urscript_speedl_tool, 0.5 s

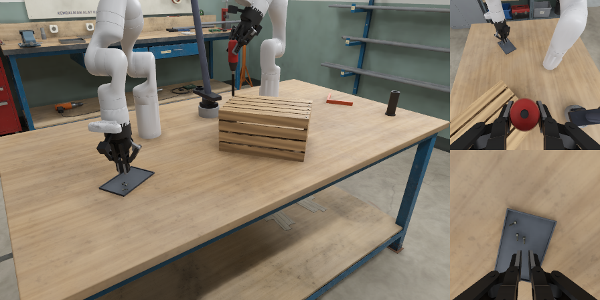R -308 476 859, 0 100 0, -98 0 18, 11. L 34 184 1230, -51 81 -30, -50 1 87, 37. Camera 534, 0 44 90, 100 0 0

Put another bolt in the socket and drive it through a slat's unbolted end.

speedl(in_tool([0.000, 0.000, 0.000, 0.00, 0.00, 0.00]), a=5) # right
rq_move(222) # right
speedl(in_tool([-0.010, 0.000, 0.016, 0.00, 0.00, 0.00]), a=5) # left
rq_move(174) # left
